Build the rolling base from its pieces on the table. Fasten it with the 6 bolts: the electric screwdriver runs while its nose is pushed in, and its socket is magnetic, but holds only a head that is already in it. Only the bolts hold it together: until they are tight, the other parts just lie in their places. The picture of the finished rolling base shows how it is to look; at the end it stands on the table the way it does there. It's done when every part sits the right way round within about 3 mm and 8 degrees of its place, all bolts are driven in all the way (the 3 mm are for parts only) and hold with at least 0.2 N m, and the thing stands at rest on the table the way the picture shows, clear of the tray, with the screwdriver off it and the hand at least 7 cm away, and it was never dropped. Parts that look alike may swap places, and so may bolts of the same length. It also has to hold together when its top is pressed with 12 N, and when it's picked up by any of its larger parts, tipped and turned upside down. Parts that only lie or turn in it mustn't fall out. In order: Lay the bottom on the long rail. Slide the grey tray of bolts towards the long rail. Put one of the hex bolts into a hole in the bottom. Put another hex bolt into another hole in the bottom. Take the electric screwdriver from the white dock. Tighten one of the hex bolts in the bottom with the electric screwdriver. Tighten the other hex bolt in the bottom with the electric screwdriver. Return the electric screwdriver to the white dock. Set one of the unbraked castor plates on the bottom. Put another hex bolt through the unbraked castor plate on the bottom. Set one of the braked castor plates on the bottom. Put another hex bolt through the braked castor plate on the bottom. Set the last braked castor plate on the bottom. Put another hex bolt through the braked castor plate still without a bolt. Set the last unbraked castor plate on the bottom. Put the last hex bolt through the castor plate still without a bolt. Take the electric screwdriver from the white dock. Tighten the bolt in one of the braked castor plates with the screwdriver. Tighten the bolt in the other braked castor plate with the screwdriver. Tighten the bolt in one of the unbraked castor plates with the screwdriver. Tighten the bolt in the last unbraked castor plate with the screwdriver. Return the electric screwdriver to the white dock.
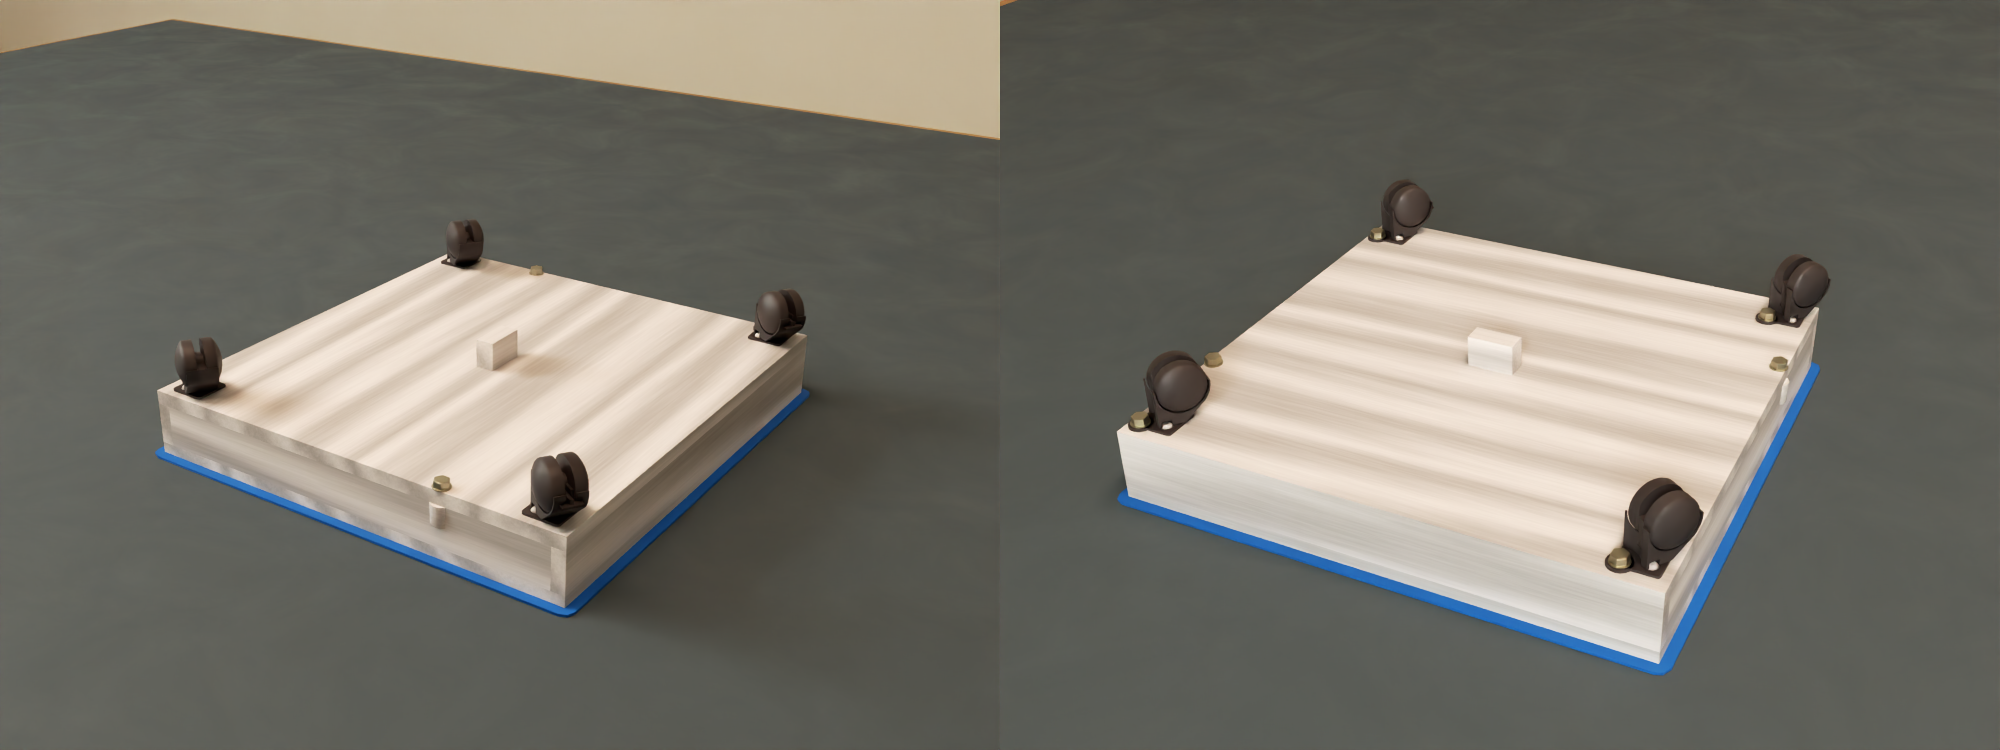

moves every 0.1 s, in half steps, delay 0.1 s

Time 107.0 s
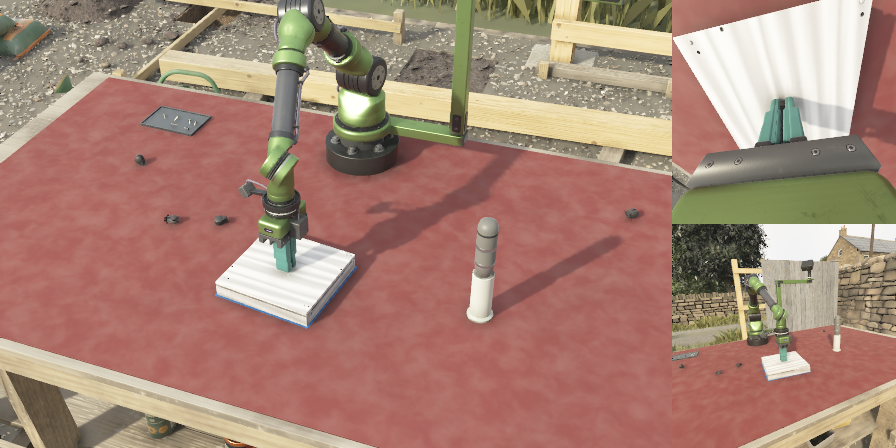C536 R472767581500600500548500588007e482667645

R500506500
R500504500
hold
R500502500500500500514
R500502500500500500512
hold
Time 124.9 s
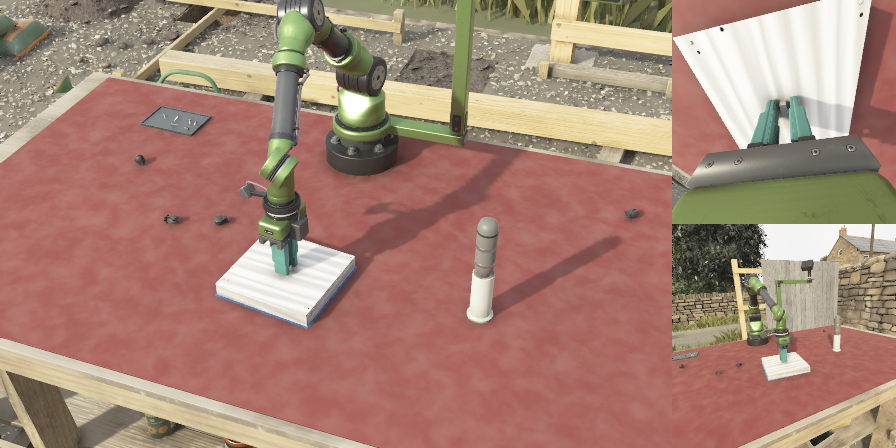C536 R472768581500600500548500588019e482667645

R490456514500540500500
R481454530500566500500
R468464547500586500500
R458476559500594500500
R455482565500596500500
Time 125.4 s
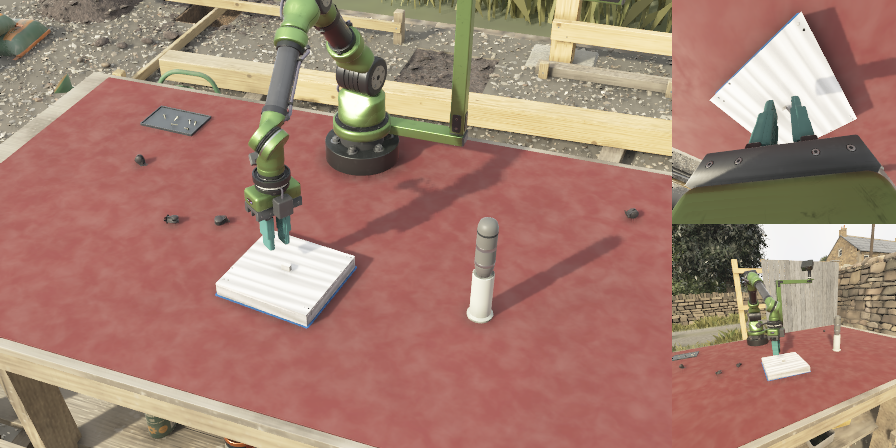C536 R466758589500600500588500548022e486660652

R452488570500596500500
R451492574502596500500
R451494576502596500500
R452494578500596500500
R454496580500596500500
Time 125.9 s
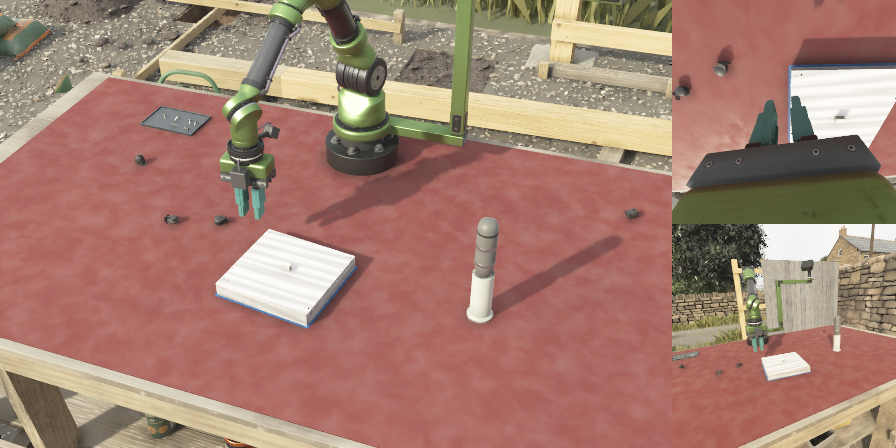C536 R453755610500600500591500459022e489654662

R454498580500594500500
R454498580500592500500
R455498582500592500500
R455498582502592500500
R454500580502592500500
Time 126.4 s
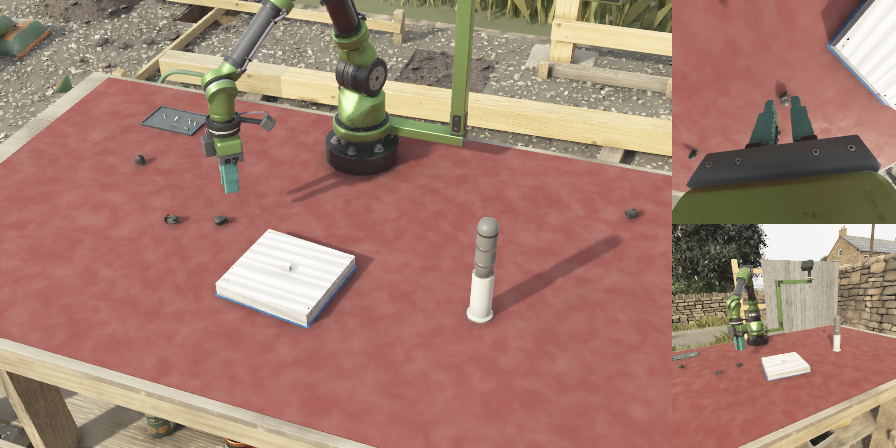C536 R441754633500600499523499403022e491650670

R454502580500592500500
R455502582500592500500
R453500584502592500500
R455500582502592500500
R455502582500592502500
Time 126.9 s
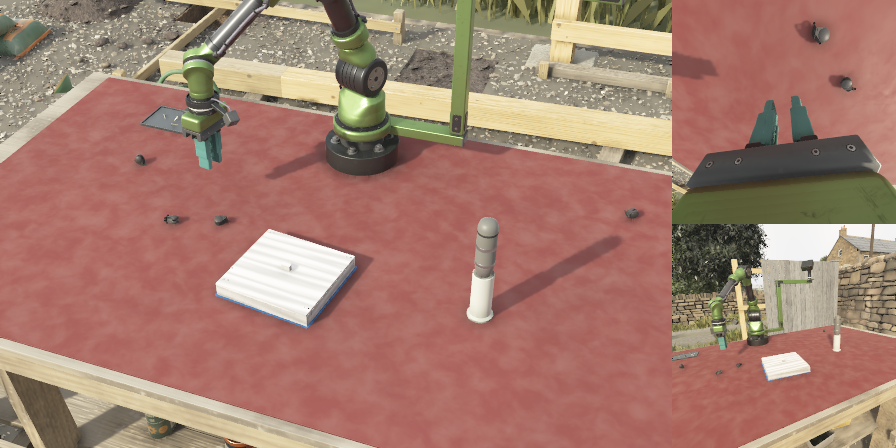C536 R427754658500600499432500427022e487650673

R457504582500590502500
R457504582500592500500
R457504582500592500500
R458504581500592500500
R461506583502594500500
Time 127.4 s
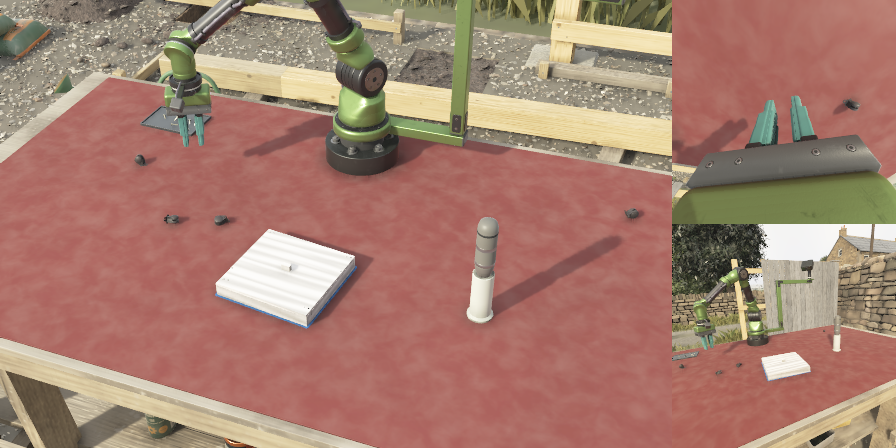C536 R416755679500600499400500499022e481653673

R461508583502594500500
R458508581500594502500
R460508581500594502500
R462510580500596500500e446538504
R464514578500596500500
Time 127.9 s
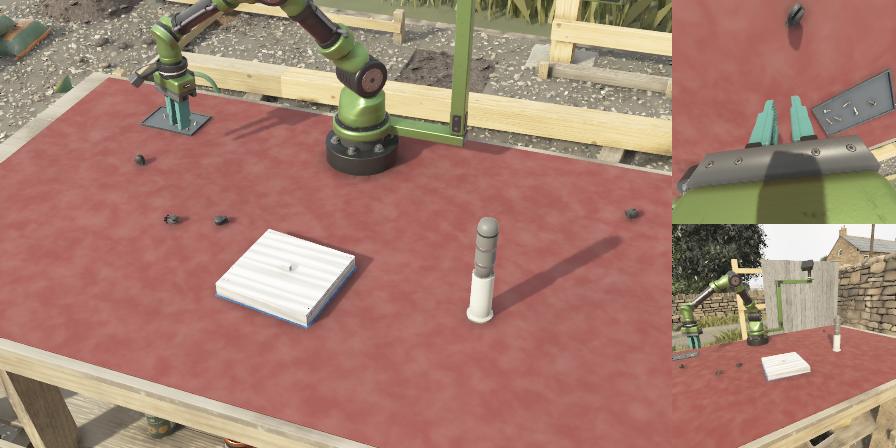C536 R405757702500600499438500579022e467661671

R466520576502596500500
R470526569502594502500
R475530562500590502500
R482530544500574502500
R490530522500552500500
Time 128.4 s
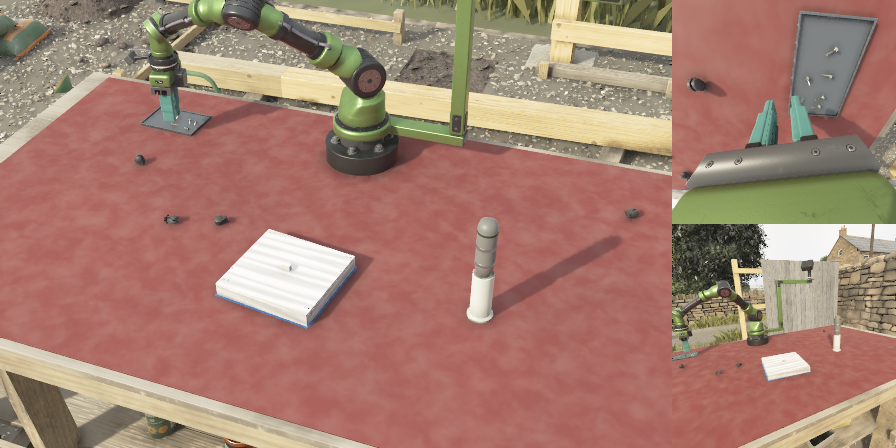C536 R397764721500600500523500597022e452675673

R496520509500530500500
R498508502
hold
hold
hold
hold
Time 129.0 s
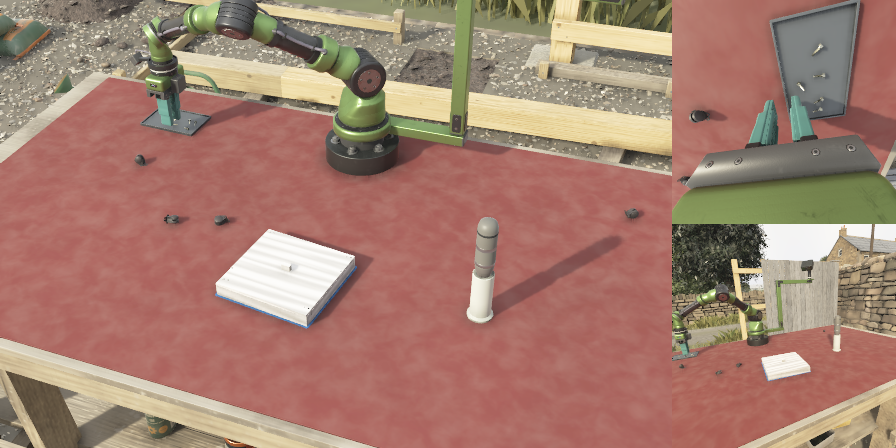C536 R396767722500600500541501591022e448680673

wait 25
R500502500500500500494
R502516502
R505534503
R504536501500500500504
R502526500
R500514502
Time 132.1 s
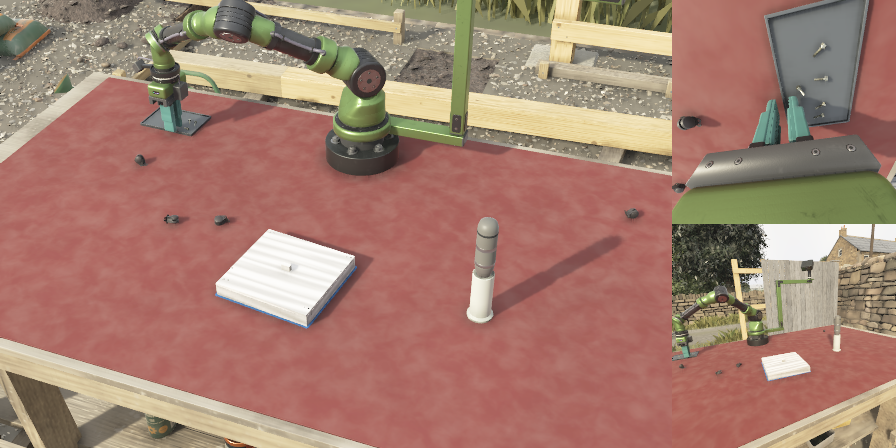C536 R397773723500600499541501591016e447682673

hold
R500500500
R500500500500500500484
hold
hold
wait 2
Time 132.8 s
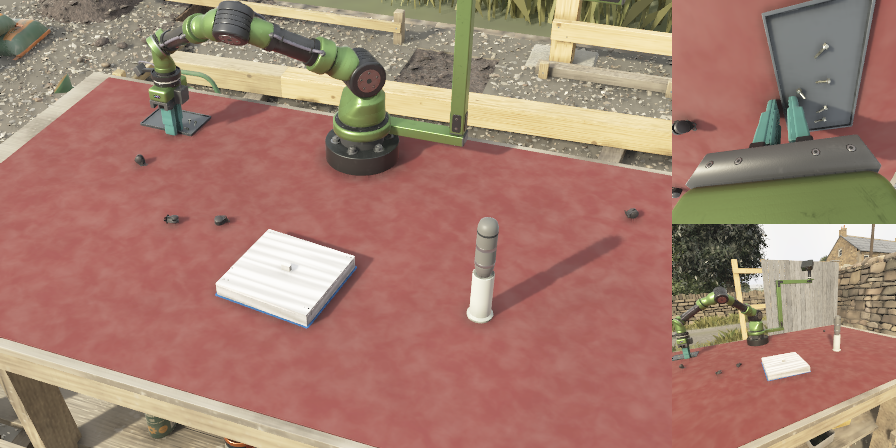C536 R397775723500600500541501591009e446683673

hold
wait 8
R501500496
R504500489
R510500478
R514500467500500500500
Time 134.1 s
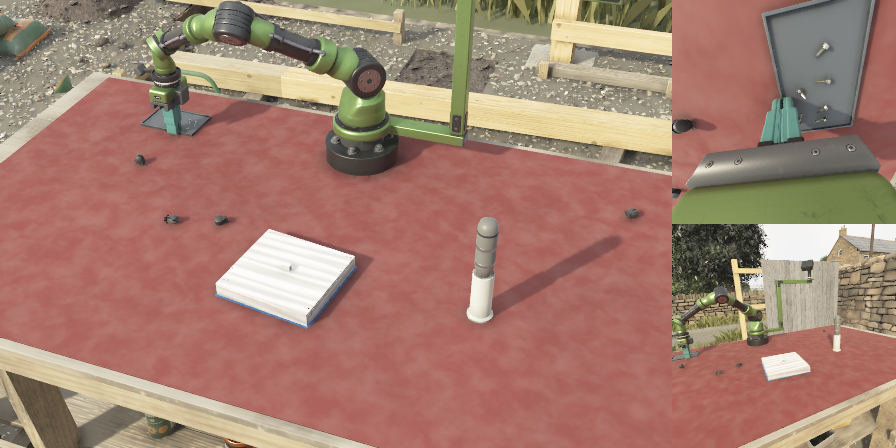C536 R397775722499600500540500592003e446683673

R518498454500498500500
R520498443
R523498437496498499500
R526498432
R527500430500496498500e536480463
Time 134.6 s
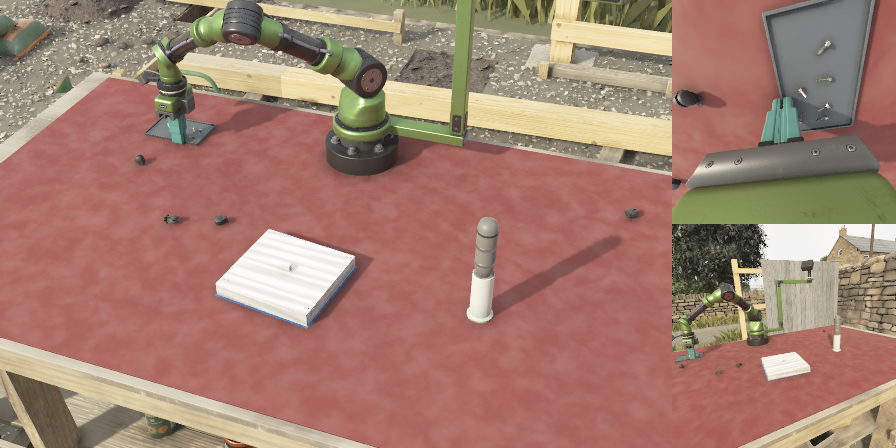C536 R403775710499600500538500592002e452679665

R526500432
R527500426496496499500
R527500426
R529500425498496498500
R529500427497494496500
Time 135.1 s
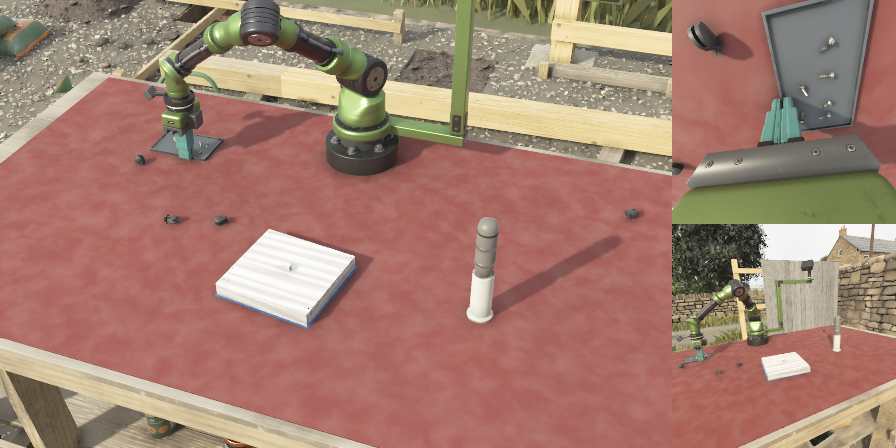C536 R409775692499600501536500593002e462675654

R527500428
R529500425498498498500
R529500425498496500500
R529500425498496498500
R527500428498496498500
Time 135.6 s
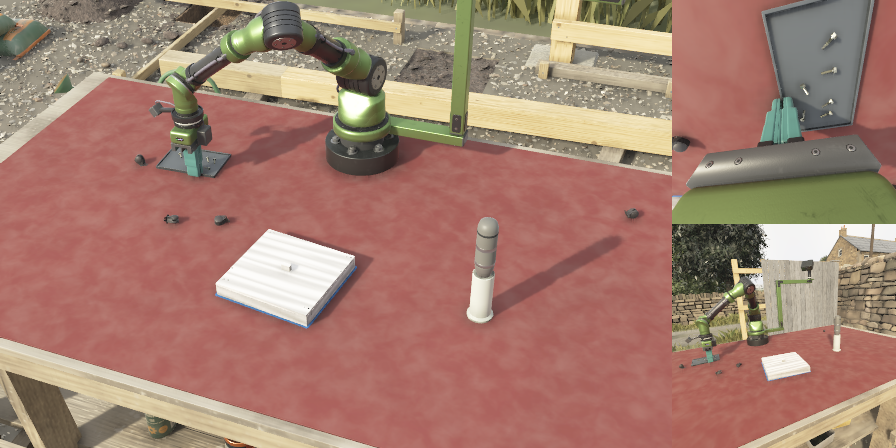C536 R417775674499600501531500595002e473673645

R529500427498496498500
R527500430498496498500
R525496436496496499500
R522496443
R516496456498498498500
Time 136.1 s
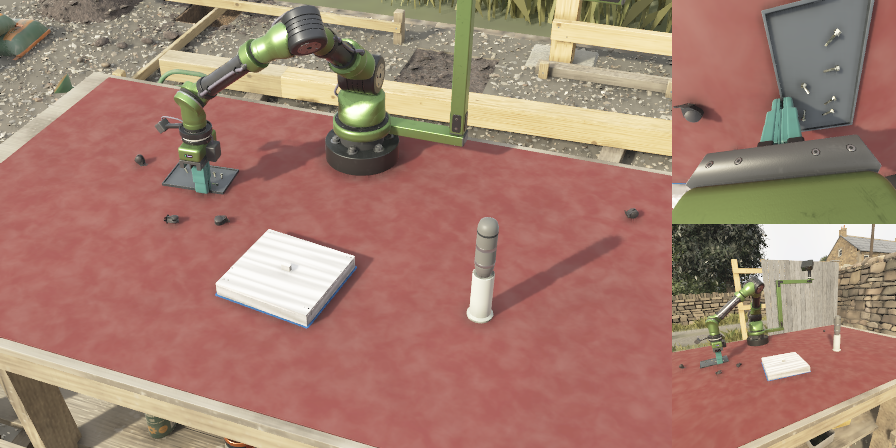C536 R423775657499600500528500596003e483672638

R511498471
R507502482498498498515
R504502489498498498513
hold
hold
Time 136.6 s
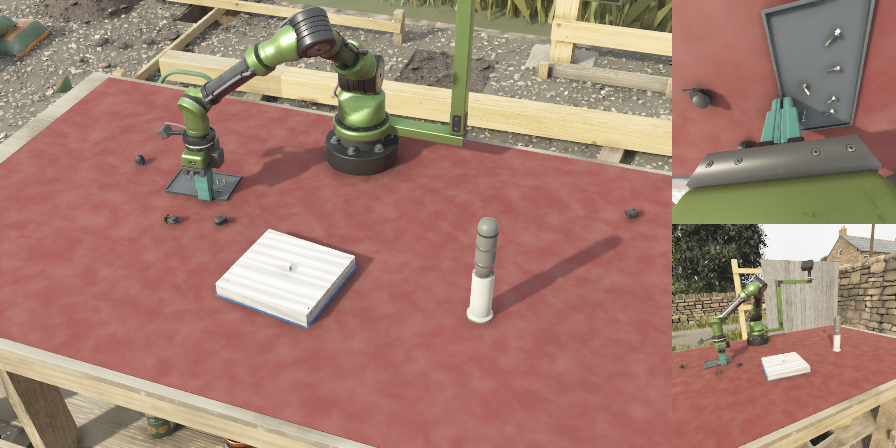C536 R425775651500600500527500596014e487673636

hold
R500500500500500500500
hold
hold
hold
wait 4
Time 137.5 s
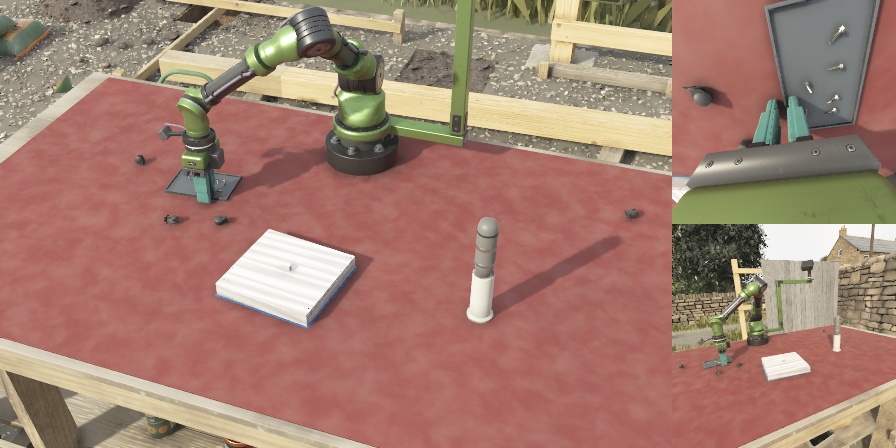C536 R425775651500600500527500596015e487673636

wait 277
R500496502
R500490502
R499482504501488506512
R496472511503464516500
R494472522501444526500
R491480530498430533500
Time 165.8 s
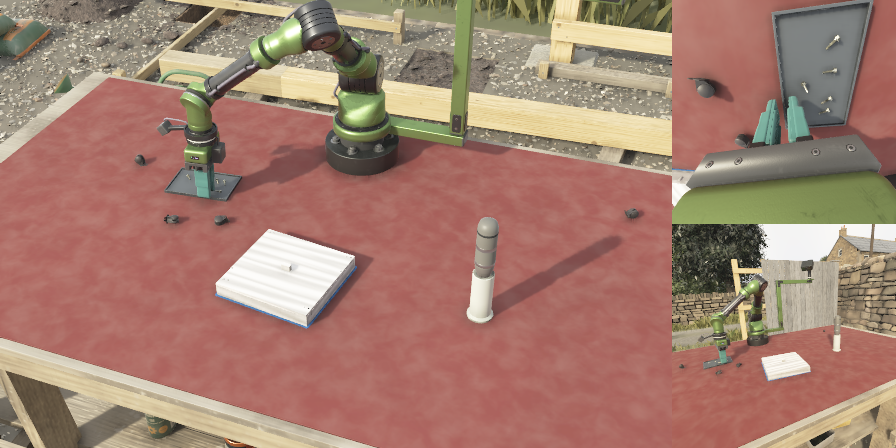C536 R425771652494600500515501599015e491669639

R492488532496428533500
R492492532493436530500
R493492528492446524500
R494492523491456518500
R494494522491458516500
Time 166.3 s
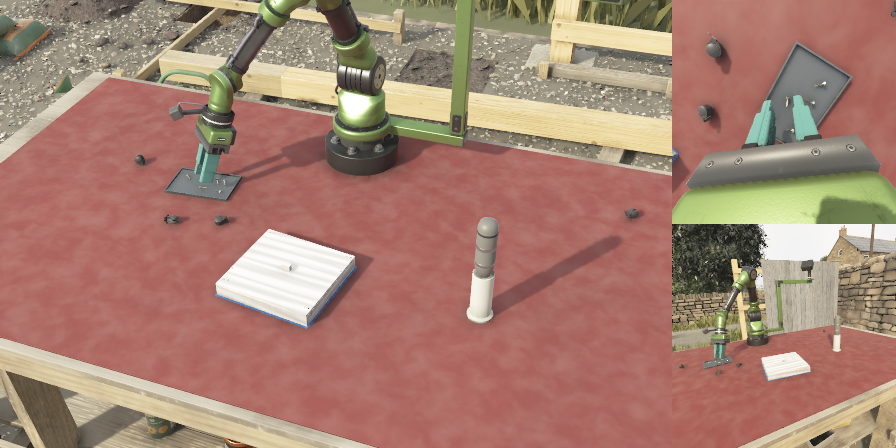C536 R423767661470594484455501590027e489653664

R494494522489456516500
R494494523485452517500
R493494528479442518500
R491494530475434517500
R491496528472430515500
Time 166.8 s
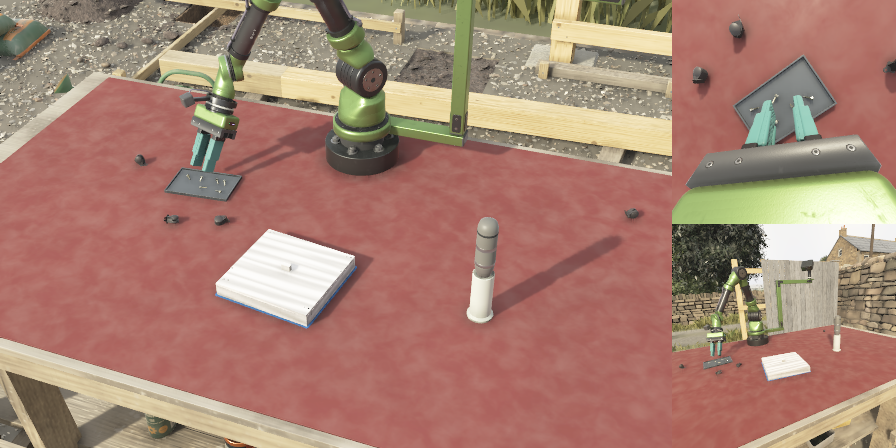C536 R421766667468584457421501561027e480652678

R494500522474440511500e419546524
R496506511481458506500e436544504
R498506502489476504500
R500504500494490501500
hold
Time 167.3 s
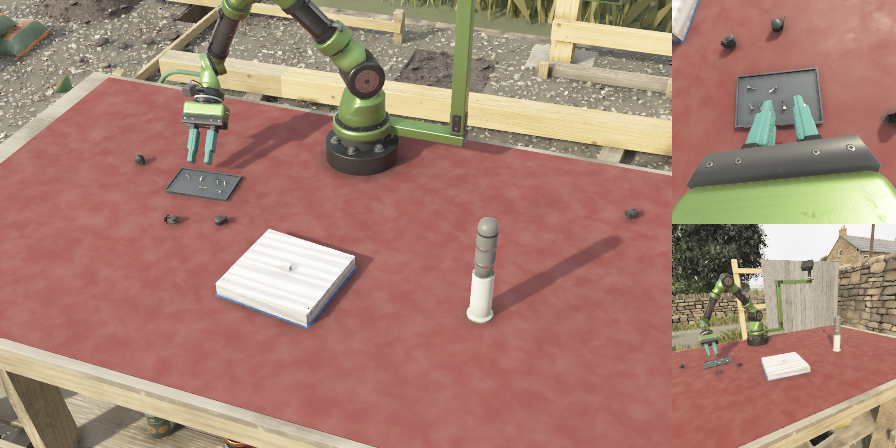C536 R420766672487571431402500518027e462662683

hold
hold
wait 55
R500502498500500502485
R500512492
R501522485
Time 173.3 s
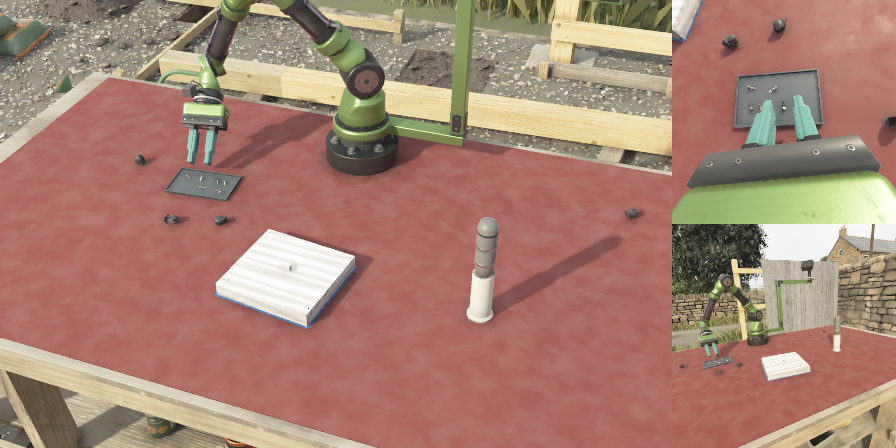C536 R420767672487570430402499517027e462662684

R501524485
R502522487
R502518489
R500514492
R499508496
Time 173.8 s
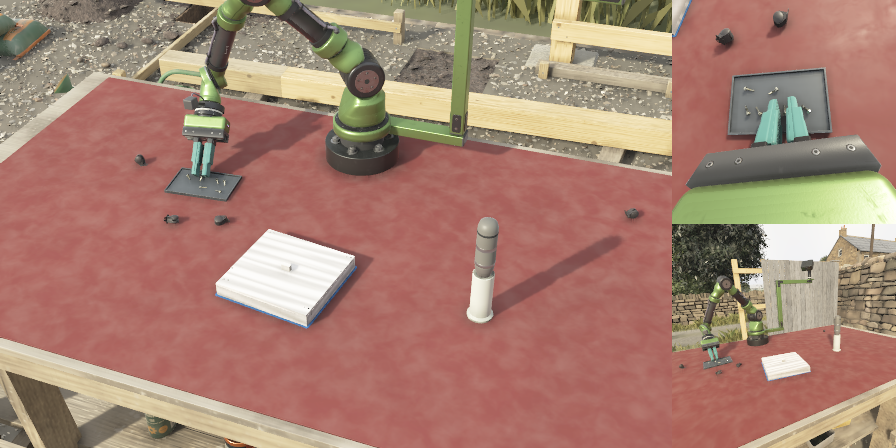C536 R420772668487570430402499517012e458665682

hold
R500504498500500500487
hold
hold
hold
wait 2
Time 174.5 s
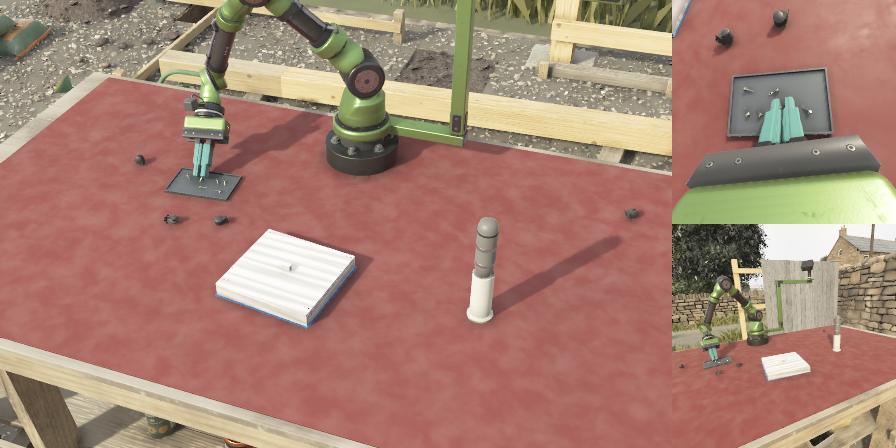C536 R420773668487570430402500517006e458666682

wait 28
R500502500
R500494500
R501482494504496499500
R510466476512488498500
R518458456522480498500
R530466435528476499500
R538478421530474498500
